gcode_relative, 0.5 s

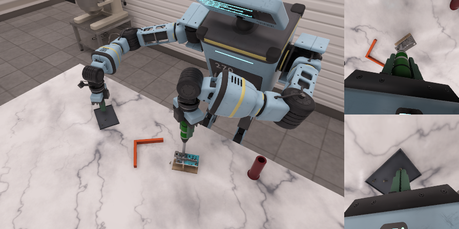R 537 -483 28, 0 0 -100, -83 -55 0, 2. L 548 13 210, 0 0 -100, 41 91 0, 35. Base. Camera 990 261 798, -58 -40 -71, -58 81 1

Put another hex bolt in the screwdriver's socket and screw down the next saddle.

T1 G91 G1 X1.2 Y4.7 Z8.4 A1.0 B0.0 C-2.2 S0.2
T2 G91 G1 X0.1 Y0.2 Z6.0 A0.0 B0.0 C0.0 S0.1
